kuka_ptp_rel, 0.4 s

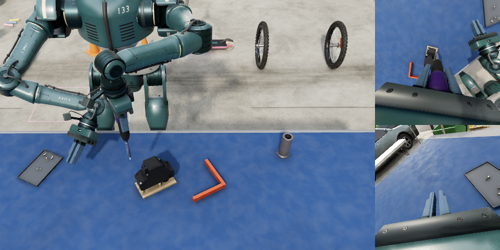R joints 71 22 -110 105 12 -101 -42, 497 -126 99, 78 -37 -51, -54 -81 -24, 9. L joints 103 20 -91 73 -79 97 -6, 533 89 321, 1 0 -100, -86 -51 -1, 35. Torso joints 407. Base. Camera 1233 290 1035, -69 -1 -72, 0 100 -1

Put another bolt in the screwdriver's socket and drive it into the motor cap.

R: PTP_REL {A1 -2.22, A2 5.58, A3 8.31, A4 0.34, A5 10.02, A6 2.83, A7 3.46}
R: GRIP(9.5)
L: PTP_REL {A1 1.20, A2 10.82, A3 -2.07, A4 4.92, A5 0.29, A6 0.21, A7 4.94}
L: GRIP(0.0)
